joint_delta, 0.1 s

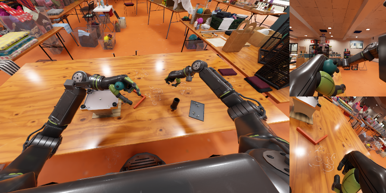R joints 48 45 -40 77 84 -65 -38, 569 -265 107, 2 8 -100, 63 77 7, 4, tips 17 33 107, 18 61 108, 6 43 74, -10 40 66, -21 39 60. L joints 39 29 -32 108 125 -69 -18, 330 0 315, -59 -63 -49, -27 74 -62, 21, tips 14 -21 125, 15 -71 125, 6 -44 74, -10 -37 71, -22 -33 68. Torso joints 409. Base. Head -8 52. Camera 98 -11 611, 61 -8 -79, -14 -99 0

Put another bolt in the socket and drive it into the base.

R464549517500569475397501t500500500i500500500m500500499r500500500l500500500 L490481452537443520458498t501498499i500500500m500500498r499495488l500493483 B500500500
